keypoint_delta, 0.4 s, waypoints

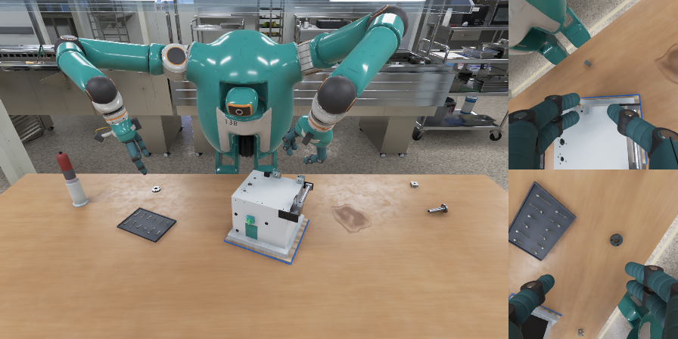R -347 448 754, 22 97 10, -35 -1 94, 81, tips 0 -53 146, 12 43 145, -12 46 146. L 123 367 655, -15 84 52, 79 42 -45, 31, tips 0 25 145, 12 -23 147, -12 -23 147. Base. Camera 607, 0 54 84, 100 0 0

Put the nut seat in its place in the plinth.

R506577545460504511492504466t500514492i500488486m500484484 L549468551369482444377444424t500501500i500500500m500500500 B500500500
